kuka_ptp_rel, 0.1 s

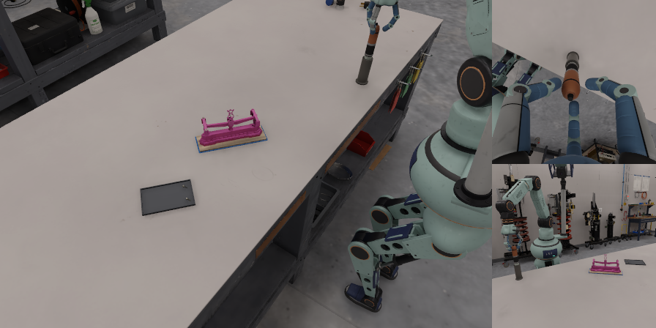R joints 40 21 98 7 54 46, 370 -316 221, -1 0 -100, 0 -100 0, 42, tips 0 -30 145, 25 14 145, -24 14 145. Torso joints 253. Base. Camera -11 951 836, 42 -55 -73, -80 -60 -1

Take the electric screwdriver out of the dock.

PTP_REL {A1 -0.14, A2 1.10, A3 0.73, A4 0.18, A5 -1.84, A6 -0.16}
GRIP(50.8)
